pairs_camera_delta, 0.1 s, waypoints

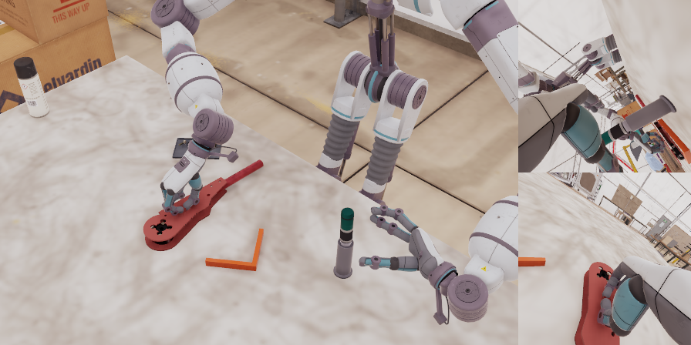R -211 103 1656, -3 79 61, -82 33 -47, 0, tips 25 45 133, 28 68 136, 9 55 79. L 264 154 1407, -95 -22 23, -31 67 -67, 119, tips 21 14 152, 30 -128 154, 6 -130 155. Base. Camera 1970, -3 -75 -66

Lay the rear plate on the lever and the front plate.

R: position x=+0 y=+0 z=-1 rotation rx=+0.4 ry=+0.0 rz=-0.5 grip=+1 thumb thumb_x=+5 thumb_y=+17 thumb_z=-8 index index_x=+4 index_y=-19 index_z=-14 middle middle_x=+0 middle_y=-1 middle_z=+0 | L: position x=+0 y=+0 z=+0 rotation rx=+0.2 ry=+0.4 rz=-0.1 thumb thumb_x=+0 thumb_y=+0 thumb_z=+1 index index_x=+0 index_y=-2 index_z=-1 middle middle_x=+0 middle_y=+0 middle_z=+0 | base forward=+0 left=+0 turn_left=+0.0
